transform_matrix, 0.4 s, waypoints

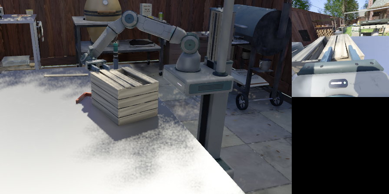R 588 30 203, -25 97 1, 97 25 0, 52. Base. Camera 855 1555 662, -30 -88 -37, -95 31 2
matrix: 0.003 0.969 -0.245 0.588 -0.005 0.245 0.969 0.030 1.000 -0.002 0.005 0.203; gripper: 0.052
base: 0.000 0.000 0.000

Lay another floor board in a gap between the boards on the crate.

matrix: -0.077 0.920 -0.384 0.582 0.122 0.391 0.912 0.038 0.990 0.023 -0.142 0.228; gripper: 0.110
